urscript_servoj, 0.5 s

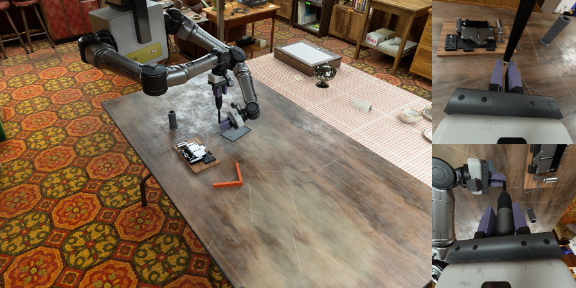R joints 84 -1 -90 85 85 -89 -83, 459 129 287, -1 0 -100, -17 -99 0, 32. L joints 52 36 -85 68 142 -76 66, 457 142 88, -48 -81 -32, -86 51 1, 10. Torso joints 725. Base. Camera 1413 -909 1083, -54 57 -62, 74 68 -2
servoj([1.4714, -0.0217, -1.5732, 1.4904, 1.4862, -1.5595, -1.4546]) # right
rq_move(168) # right
servoj([0.9014, 0.6245, -1.4791, 1.1792, 2.4774, -1.3339, 1.1474]) # left
rq_move(228) # left
set_torso([0.725])
set_base([0.000, 0.000, 0.0000])

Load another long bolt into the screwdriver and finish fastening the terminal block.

servoj([1.4994, 0.1142, -1.5841, 1.5276, 1.5160, -1.5440, -1.5524]) # right
rq_move(255) # right
servoj([0.9204, 0.6473, -1.4418, 1.1753, 2.3779, -1.3758, 0.8694]) # left
set_base([0.000, 0.000, 0.0001])
